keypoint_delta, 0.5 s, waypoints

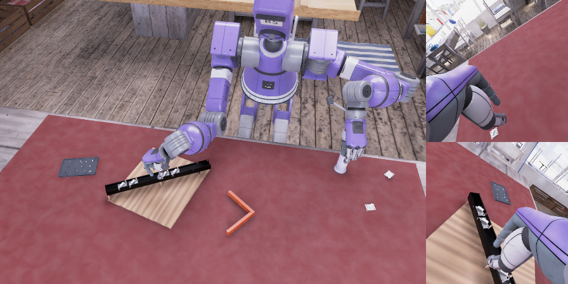R -219 987 838, 0 100 0, -90 0 44, 9, tips 15 30 124, 15 63 125, 6 44 74, -10 40 66. L 444 863 811, 0 100 0, 2 0 100, 9, tips 15 -30 125, 15 -64 126, 7 -44 74, -10 -40 66. Base. Camera 1082, 0 70 72, 100 1 0

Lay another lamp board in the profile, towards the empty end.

R501500500495499501503499498t500500500i500500500m500499500r500500500 L501500500499501495499501504t499501500i500499500m500500500r500500499 B482583500
